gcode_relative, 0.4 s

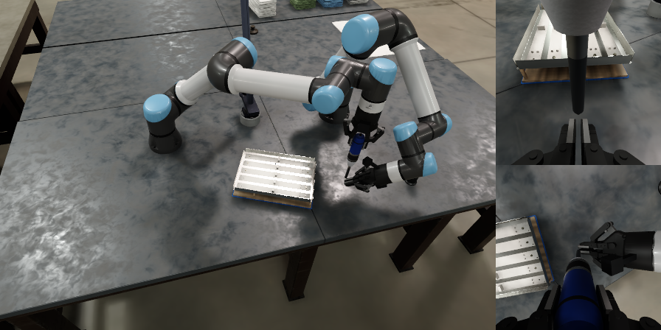R 521 249 282, 1 -1 -100, 61 79 0, 38. L 534 269 71, -39 -70 -60, -87 49 -1, 5. Camera 1227 -321 1076, -65 16 -74, 24 97 0

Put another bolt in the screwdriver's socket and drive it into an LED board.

T1 G91 G1 X-0.1 Y0.0 Z4.9 A0.0 B0.0 C0.0 S0.3
T2 G91 G1 X0.0 Y0.0 Z0.0 A0.0 B0.0 C0.0 S7.7
